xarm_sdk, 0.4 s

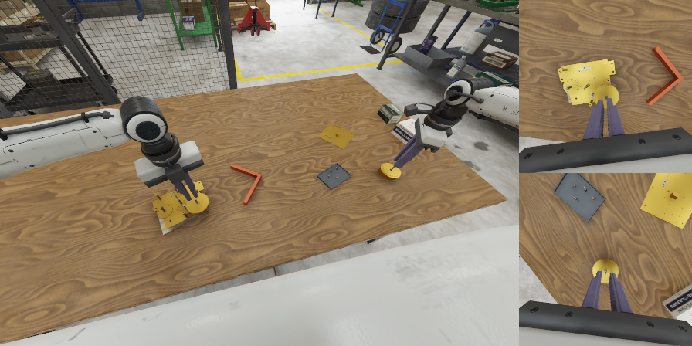R 436 -588 80, -1 0 -100, 80 -60 0, 18. L 431 128 117, 0 0 -100, 32 -95 0, 9. Base. Head -12 54. Camera 142 -15 570, 58 -12 -81, -21 -98 0
right.set_servo_cartesian([436.1, -588.0, 80.2, -179.7, 0.2, 52.9])
right.set_gripper_position(119)
left.set_servo_cartesian([431.3, 127.6, 116.9, -179.9, 0.1, 18.6])
left.set_gripper_position(58)
base.move(0.0, 0.0, 0.0)
head.move(-11.9, 53.9)

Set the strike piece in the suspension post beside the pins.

right.set_servo_cartesian([434.7, -589.9, 57.3, -180.1, 0.0, 53.6])
left.set_servo_cartesian([431.4, 127.6, 116.9, -179.9, 0.1, 18.6])
left.set_gripper_position(62)
base.move(-0.1, 0.0, 0.0)
